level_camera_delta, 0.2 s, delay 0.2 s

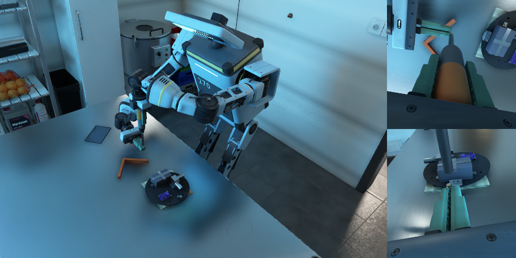R -205 1015 1184, 62 22 -76, -76 -7 -64, 2. L -197 834 1171, 1 100 1, 64 0 -77, 34. Base. Camera 1113, 3 60 80, 100 -5 0

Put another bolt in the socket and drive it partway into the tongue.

R504499498503502493501 L500499500500500500466 B500500500
